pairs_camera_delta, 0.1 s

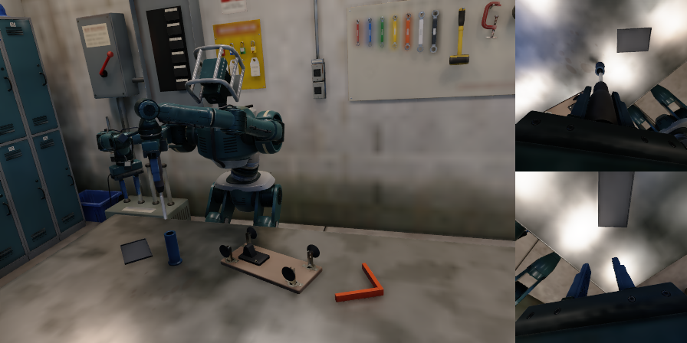R -484 84 1441, 9 94 32, -77 27 -58, 40. L -317 11 1181, 7 95 32, -16 -30 94, 35. Base. Camera 677, -10 -94 -32

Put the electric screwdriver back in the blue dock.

R: position x=+0 y=+0 z=+0 | L: position x=+0 y=+1 z=+0 grip=-35 | base forward=+0 left=+0 turn_left=+0.0
